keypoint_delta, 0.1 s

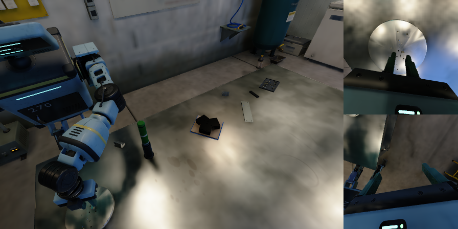R -693 407 179, 0 100 0, -41 0 -91, 110. L -334 625 219, 0 100 0, 97 0 23, 26. Base. Camera 674, -4 68 73, 100 5 0

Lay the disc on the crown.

L504508499500501502500501502
